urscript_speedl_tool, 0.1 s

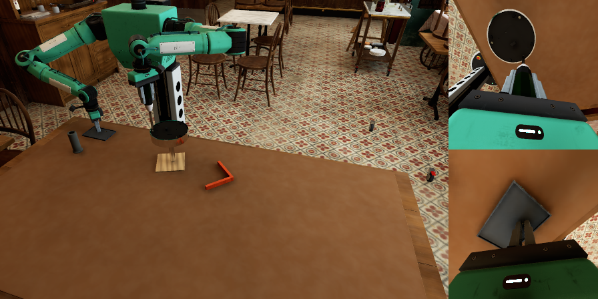R -682 849 1359, 0 100 0, -51 0 86, 6. L -309 531 1082, -1 100 1, -65 1 -76, 33. Base. Camera 864, 0 59 81, 100 0 0

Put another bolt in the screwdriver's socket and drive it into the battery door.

speedl(in_tool([0.000, 0.000, 0.000, 0.00, 0.00, 0.00]), a=5) # right
rq_move(233) # right
speedl(in_tool([0.000, 0.000, 0.000, 0.00, 0.00, 0.00]), a=5) # left
rq_move(254) # left
set_base([0.000, 0.000, 0.00])
